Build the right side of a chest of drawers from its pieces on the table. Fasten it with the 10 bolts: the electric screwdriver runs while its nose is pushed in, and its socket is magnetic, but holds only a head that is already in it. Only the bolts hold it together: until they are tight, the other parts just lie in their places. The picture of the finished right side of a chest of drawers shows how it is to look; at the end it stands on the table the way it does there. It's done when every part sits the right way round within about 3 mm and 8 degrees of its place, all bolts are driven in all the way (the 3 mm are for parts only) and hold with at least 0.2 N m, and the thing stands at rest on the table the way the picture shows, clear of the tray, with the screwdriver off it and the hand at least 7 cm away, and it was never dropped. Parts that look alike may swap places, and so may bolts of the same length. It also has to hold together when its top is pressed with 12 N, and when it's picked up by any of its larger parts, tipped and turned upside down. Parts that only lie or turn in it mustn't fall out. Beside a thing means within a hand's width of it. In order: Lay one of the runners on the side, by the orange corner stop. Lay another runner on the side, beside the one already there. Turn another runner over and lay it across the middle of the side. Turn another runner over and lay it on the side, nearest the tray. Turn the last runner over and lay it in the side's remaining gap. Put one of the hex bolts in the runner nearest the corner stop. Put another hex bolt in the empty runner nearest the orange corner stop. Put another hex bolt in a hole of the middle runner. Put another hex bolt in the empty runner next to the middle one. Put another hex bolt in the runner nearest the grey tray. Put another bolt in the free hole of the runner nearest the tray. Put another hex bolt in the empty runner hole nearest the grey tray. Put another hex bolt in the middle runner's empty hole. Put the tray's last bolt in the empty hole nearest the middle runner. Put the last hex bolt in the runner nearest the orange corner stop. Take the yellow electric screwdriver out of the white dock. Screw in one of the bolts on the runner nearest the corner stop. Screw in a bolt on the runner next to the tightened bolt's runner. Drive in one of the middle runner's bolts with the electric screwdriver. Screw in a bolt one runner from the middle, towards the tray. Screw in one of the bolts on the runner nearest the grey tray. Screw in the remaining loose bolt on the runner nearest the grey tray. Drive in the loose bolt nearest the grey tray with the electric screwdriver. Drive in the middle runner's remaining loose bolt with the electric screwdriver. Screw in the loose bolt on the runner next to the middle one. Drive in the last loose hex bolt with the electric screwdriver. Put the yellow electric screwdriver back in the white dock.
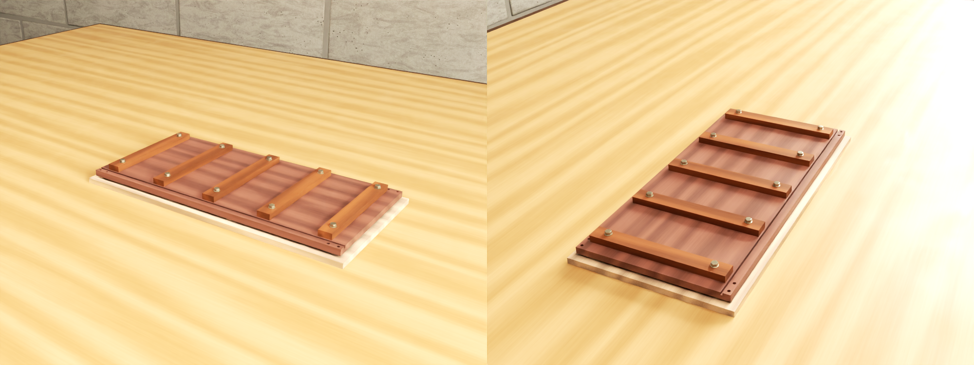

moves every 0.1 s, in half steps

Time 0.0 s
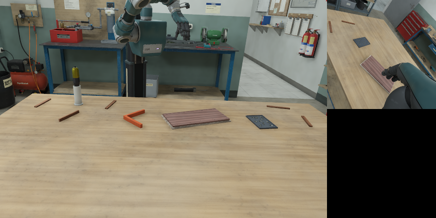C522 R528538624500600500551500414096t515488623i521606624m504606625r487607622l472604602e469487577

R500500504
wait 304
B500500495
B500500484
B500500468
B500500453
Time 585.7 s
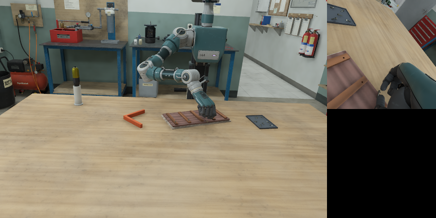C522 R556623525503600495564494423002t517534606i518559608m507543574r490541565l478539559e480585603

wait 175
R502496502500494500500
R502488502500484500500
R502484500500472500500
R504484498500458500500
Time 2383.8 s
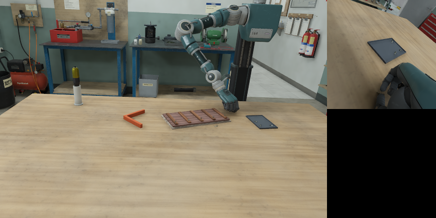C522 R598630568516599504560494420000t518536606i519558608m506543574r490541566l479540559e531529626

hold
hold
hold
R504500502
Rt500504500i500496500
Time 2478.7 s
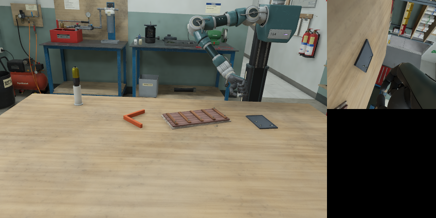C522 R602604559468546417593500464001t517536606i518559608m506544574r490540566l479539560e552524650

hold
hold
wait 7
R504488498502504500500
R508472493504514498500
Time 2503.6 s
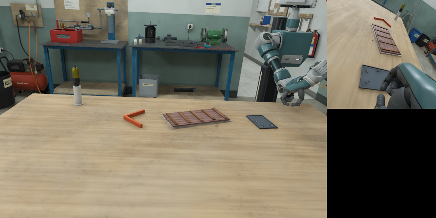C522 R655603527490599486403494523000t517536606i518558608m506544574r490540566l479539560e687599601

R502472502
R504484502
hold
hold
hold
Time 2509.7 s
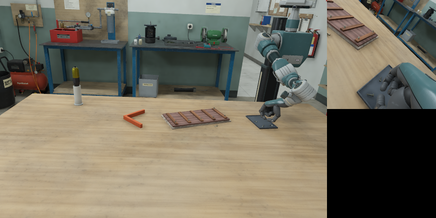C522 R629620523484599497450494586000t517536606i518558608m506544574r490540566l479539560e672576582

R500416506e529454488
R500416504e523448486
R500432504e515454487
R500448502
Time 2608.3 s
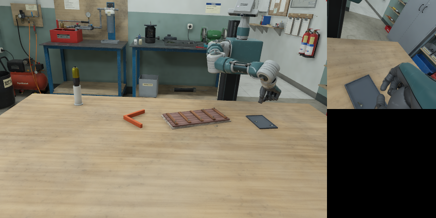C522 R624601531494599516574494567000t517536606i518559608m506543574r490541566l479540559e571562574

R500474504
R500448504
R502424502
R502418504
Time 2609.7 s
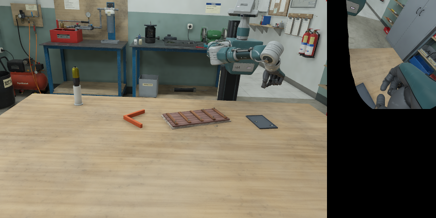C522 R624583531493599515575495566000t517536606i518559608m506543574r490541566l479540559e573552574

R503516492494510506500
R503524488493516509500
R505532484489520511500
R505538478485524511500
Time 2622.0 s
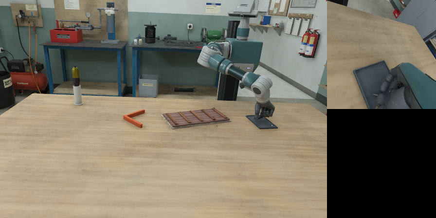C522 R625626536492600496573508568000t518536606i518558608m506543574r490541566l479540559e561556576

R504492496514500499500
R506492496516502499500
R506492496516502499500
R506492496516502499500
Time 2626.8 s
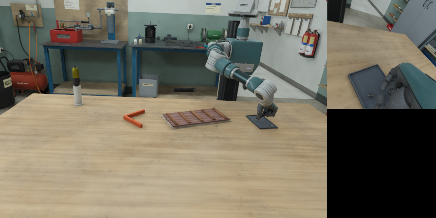C522 R626624534494599516573494568000t518536606i518558608m506543574r490541566l479540559e571561574

R498504506500486500500
R498504506500484500500
R500504506500484500500
R498504506500484500500
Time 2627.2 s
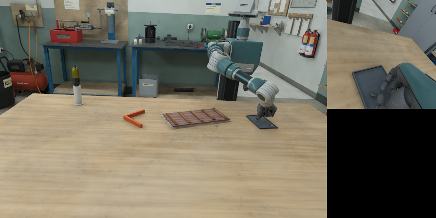C522 R625625535492599515566494575000t518536606i518558608m506543574r490541566l479540559e574562573

R498504506500484500500
R496502506500484500500
R498502506498484502500
R496502506498486502500
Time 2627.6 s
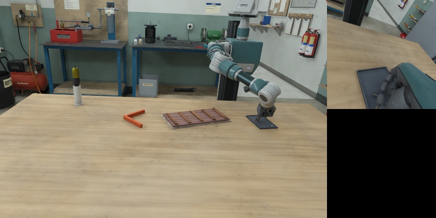C522 R624625535491599514557494582000t518536606i518558608m506543574r490541566l479540559e577562573

R498502506500486500500
R498504504500484500500
R500506506500486500500
R500508506500488500500
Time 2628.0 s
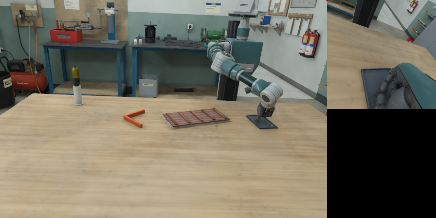C522 R624626536489599513548494587000t518536606i518558608m506543574r490541566l479540559e579563573

hold
hold
R502500502
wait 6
R500500502
R500504502
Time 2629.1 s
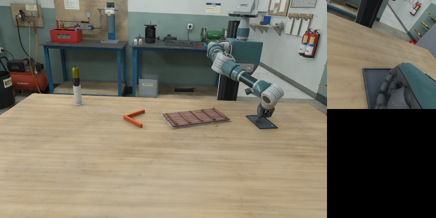C522 R624627536489599513546494589000t518536606i518558608m506543574r490541566l479540559e580563573

R500510502498498502500
R502510504
R502508504
R502506504
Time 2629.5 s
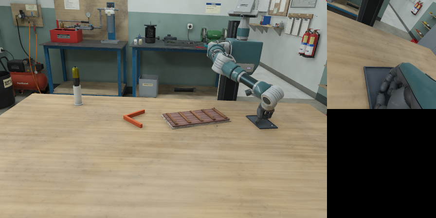C522 R624629536488599512545495589000t518536606i518558608m506543574r490541566l479540559e580564573

R500508502
R502498502
R502498504t500499501
hold
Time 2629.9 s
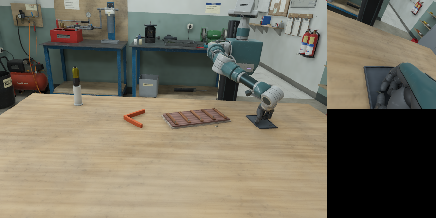C522 R624629536488599512545495589000t518537606i518558608m506543574r490541566l479540559e580564573

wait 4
R500500502
R500502502i500499500
R500502504t500504500i501495500
hold
Ri501495499
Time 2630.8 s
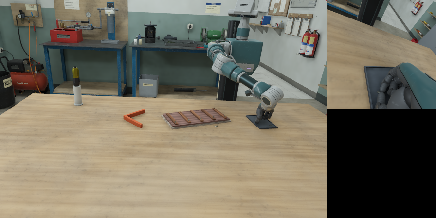C522 R623630536488599512545495589000t518540606i519554608m506543574r490541566l479540559e580564573

Rt500503500i500496499
Rt500498500i500499499
Rt500500499i500498499m500500498r500500498l500500499
Rm500500497r500500497l500500498
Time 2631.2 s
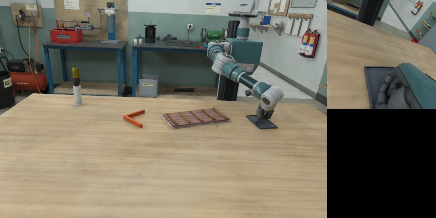C522 R623630536488599512545495589000t518539605i519553607m506543573r490541565l479540559e580565573

Rt500502500
Rt500502500m500500497r500500497l500500498
Rm500500497l500500498
Rr499501498
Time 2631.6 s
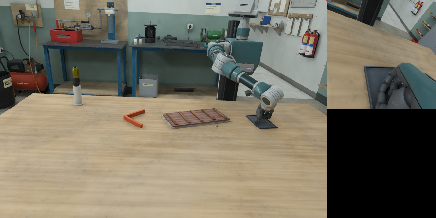C522 R623630536488599512545495589000t518540606i519552608m506543569r490541562l479540556e580564573

hold
Rl500501499
Rr500500499
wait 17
Ri500499500
hold
hold
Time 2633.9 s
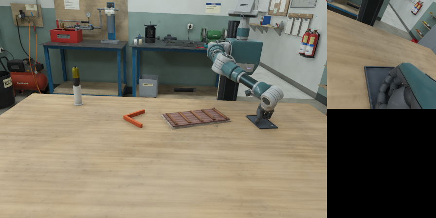C522 R623630536488599512545495589000t518540606i519553608m506543569r490541561l479541555e580564573

hold
Rt500502499
hold
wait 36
R500498502t500501499
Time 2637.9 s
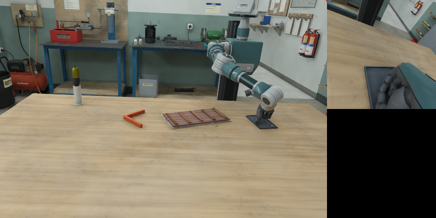C522 R623630536488599512545495589000t517540606i519553608m506543569r490541561l479541555e580564573

R500496502r500500501
R494482504500502498500m500500501l500499501
R486466505498506494500
R462452507491514487500t500501500r500500501
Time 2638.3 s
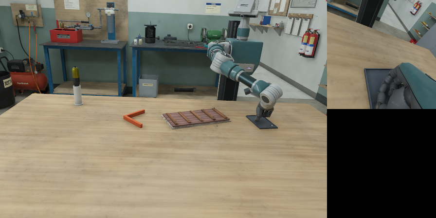C522 R622627537490599512546494588000t517539606i519553608m506543569r490541562l479540556e576562573

R437446512484524477500m500500501l500500501
R411448518478532469500r500500501
R401454523474536466500m500500502
R397466523470536468500r500499501
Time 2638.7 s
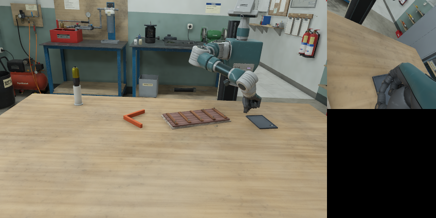C522 R610618538506600500559496580000t517540606i519553608m506543570r490541562l478540557e545556583

R397472521468538470500l501500501
R397480521468538472500i500500499
R397484523466538472500
R399490525464536476500
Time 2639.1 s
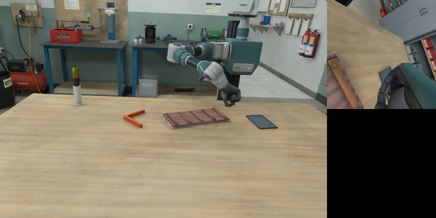C522 R587612542525592471580498560000t517540606i519553608m506543571r490540563l479540557e517558607

R399494525462538478500i500499500
R401500525461538481500
R399502523459538483500
R401508525459538487500
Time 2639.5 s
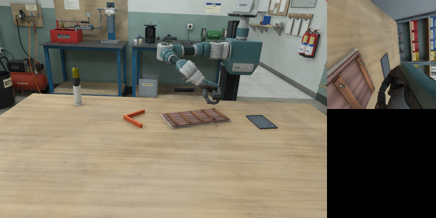C522 R566611545525576440593499538000t517540606i519553608m506543571r490540563l479540557e504561636

R405512524459538489500
R413522524459536491500
R419528519460534495500
R435536514470528498500
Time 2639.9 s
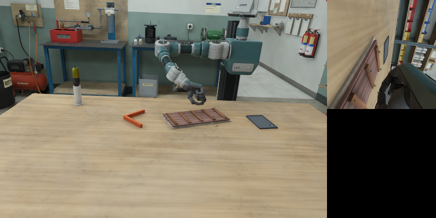C522 R547614548511555417599499513000t517540606i519553608m506543571r490540563l479540557e501560658

R458536509480518501500
R482526503490508501500
R496510502
hold
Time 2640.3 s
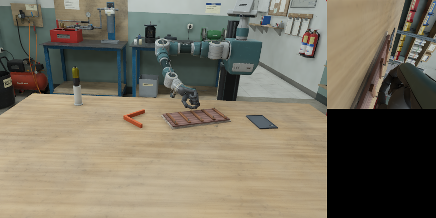C522 R541619549504547412600500505000t517540606i519553608m506543571r490540563l479540557e501560661

hold
hold
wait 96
R502502500
R504506498
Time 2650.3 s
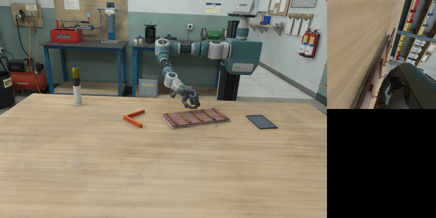C522 R541620549504547412600500505000t517540606i519553608m506543571r490540563l479540557e501560661

R504508498
R504508500
hold
R504502500
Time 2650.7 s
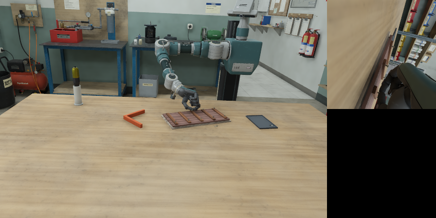C522 R542621548504547412600500505000t517540606i519553608m506543571r490540563l479540557e501561660

R502500500
hold
hold
R502498502
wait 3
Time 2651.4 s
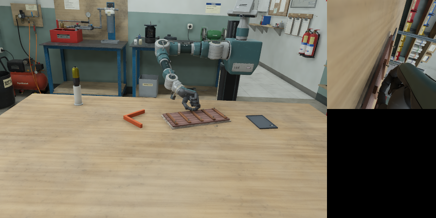C522 R542622548504547412600500505000t517540606i519553608m506543571r490540563l479540557e501561659

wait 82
R502500502
hold
hold
R500500500
hold
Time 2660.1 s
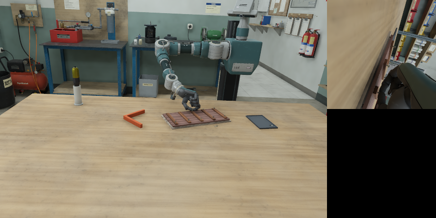C522 R542622548504547412600500505000t517540606i519553608m506543571r490540563l479540557e501561659

hold
hold
hold
hold
hold
hold
hold
R502498502
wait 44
R502498504
hold
hold
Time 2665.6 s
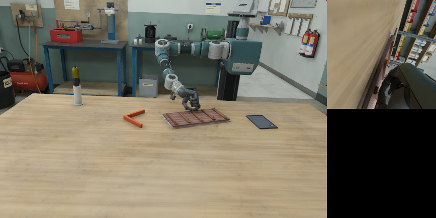C522 R542622548504547412600500505000t517540606i519553608m506543571r490540563l479540557e501561659

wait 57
R502496502
hold
R502496500
R502498500
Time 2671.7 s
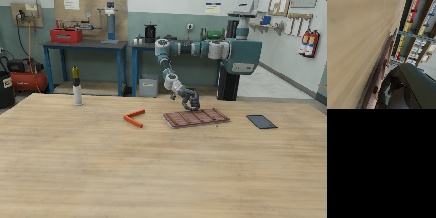C522 R542622548504547412600500505000t517540606i519553608m506543571r490540563l479540557e501561659

hold
R502500502
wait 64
R500498502
hold
hold
hold
hold
hold
hold
hold
hold
hold
hold
hold
hold
hold
hold
hold
hold
hold
hold
hold
hold
hold
hold
hold
hold
hold
hold
hold
hold
hold
hold
hold
hold
hold
hold
hold
hold
hold
hold
hold
hold
hold
hold
hold
hold
hold
hold
hold
hold
hold
hold
hold
hold
hold
hold
hold
hold
hold
hold
hold
R502500502
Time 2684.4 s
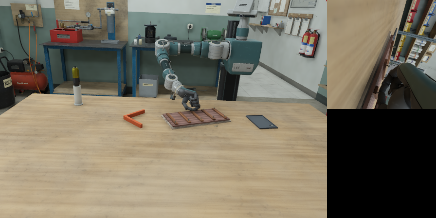C522 R542622548504547412600500505000t517540606i519553608m506543571r490540563l479540557e501561659

hold
hold
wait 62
Rt500499500i500501500
Rt500498500i500502500
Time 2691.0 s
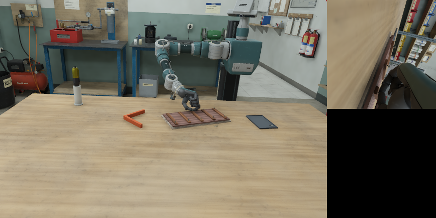C522 R542622548504547412600500505000t517540606i519553608m506543571r490540563l479540557e501561659

Rt500497500i500503500
Rt500496500i499505500m500500501r500500501l500500501
Rm500500502r500500502
Rl500499502
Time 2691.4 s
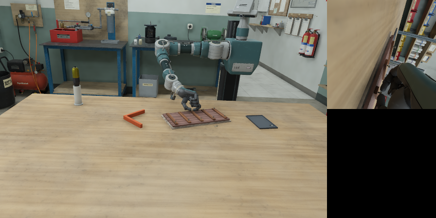C522 R542622548504547412600500505000t517536606i518558608m506543573r490540565l479540558e501561659

R502496502m500500502
R502494502r500500501
R502490502
R502488502
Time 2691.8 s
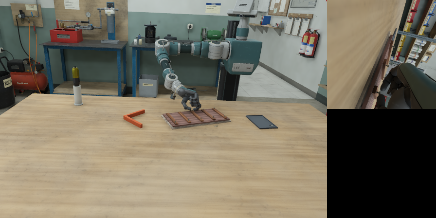C522 R542621548504547412600500505001t517535606i518559608m506543574r490540566l479539560e501561660

R502486502
R502484502
R502486502
R502490502
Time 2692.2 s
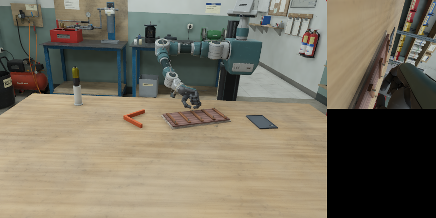C522 R542619548504547412600500505001t517535606i518559608m506543574r490540566l479539560e501560661

hold
hold
hold
hold
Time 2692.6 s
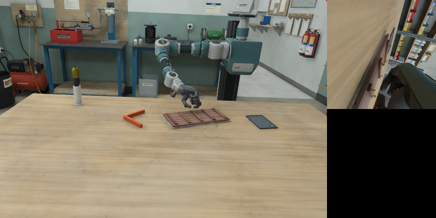C522 R542619548504547412600500505001t517535606i518559608m506543574r490540566l479539560e501560661

hold
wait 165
R502494502
R502486502
R506474498504502500500
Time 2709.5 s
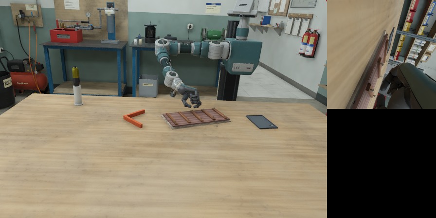C522 R542618548504547412600500505001t517535606i518559608m506543574r490540566l479539560e501560661

R511462491512502499500
R521456479524506498500
R530458468534510496500
R535464458542512493500
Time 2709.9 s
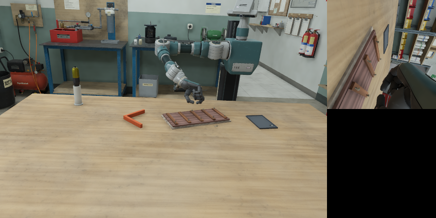C522 R545611545502559419600498501001t517535606i518559608m506543574r490540566l479539560e501560657

R539472451547516491500
R543478447553518488500e510506403
R547482447553520484500
R549484447553520480500e525494396
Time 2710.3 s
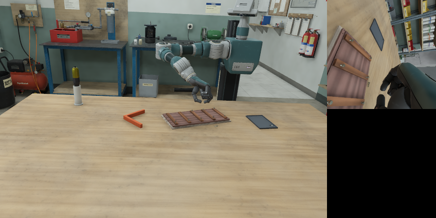C522 R553607535500583444599492489001t517535606i518559608m506543574r490540566l479539560e503561639

R549492449553522476500
R545494447551522477500e536494403
R541502449546522475500
R537500453540520475500
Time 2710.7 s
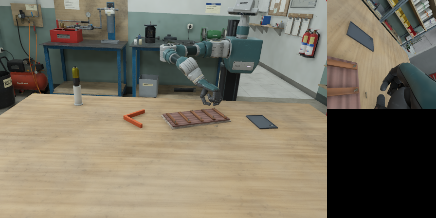C522 R562607525509597476594483470001t517535606i518559608m506543574r490540566l479539560e510561619

R530506466531516480500
R521508479521512487500
R511504491510506493500
R506500498
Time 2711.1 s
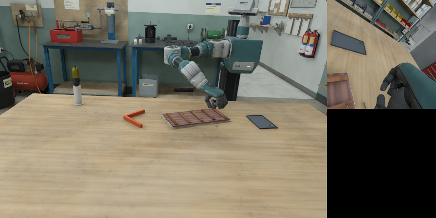C522 R567608521518598492589480459001t517535606i518559608m506543574r490540566l479539560e515562611

hold
hold
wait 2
Rt500503497i499500506
Rt501506490i499495513
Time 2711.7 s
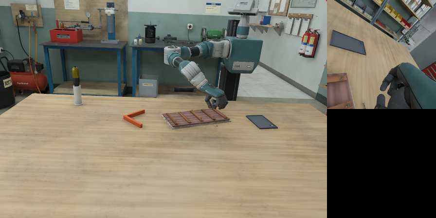C522 R567608520518598491589479459000t517536605i518559612m506543574r490540566l479539560e515562610

Rt503509480i499490515l499500500
Rt503506479
Rt502502487
Rt501501493
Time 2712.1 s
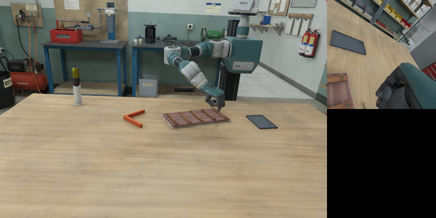C522 R567608520518598491589479459000t520544583i517550625m506543574r490540566l478539560e515562611

Rt501500496i501496499
Ri501496499
hold
Ri500499500
